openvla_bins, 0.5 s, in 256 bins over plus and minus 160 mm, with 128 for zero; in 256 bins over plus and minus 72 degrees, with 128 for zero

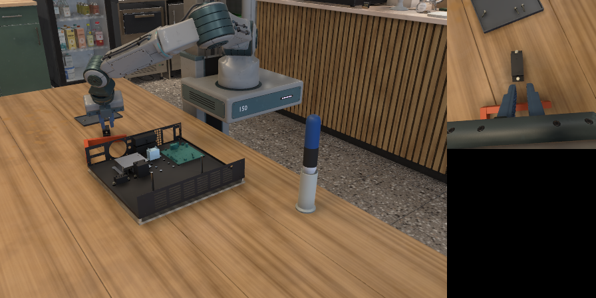R -374 -82 1296, -13 60 79, 94 -18 28, 16. Base. Camera 1304, 0 -90 -43

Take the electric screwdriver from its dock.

172 74 67 124 107 115 47 128 128 128
